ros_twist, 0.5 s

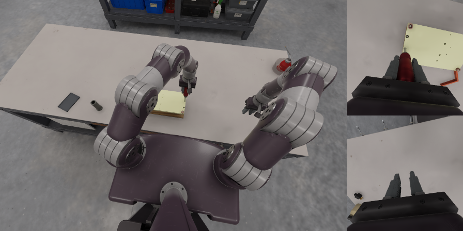R 426 -370 215, -1 1 -100, 0 100 1, 27. L 507 9 220, -3 0 -100, 0 100 0, 34. Base. Camera 0 7 988, 39 6 -92, 16 -99 0

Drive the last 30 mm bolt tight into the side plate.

right_twist: {linear: {x: 0.000, y: 0.000, z: 0.000}, angular: {x: 0.00, y: 0.00, z: 0.00}}
right_gripper: {position: 0.027}
left_twist: {linear: {x: 0.000, y: 0.000, z: 0.000}, angular: {x: 0.00, y: 0.00, z: 0.00}}
left_gripper: {position: 0.024}
cmd_vel: {linear: {x: 0.000, y: 0.000}, angular: {z: 0.000}}
